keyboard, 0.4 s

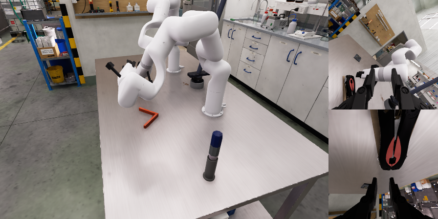R -166 552 1185, -36 84 40, -78 -3 -62, 25. L -189 361 924, -13 -16 98, 63 -77 -4, 34. Camera 645, 0 56 83, 100 0 0

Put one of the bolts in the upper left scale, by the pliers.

R> a33 r21 w66 k6 e11 l1 z4 L> d48 s61 k13 l3
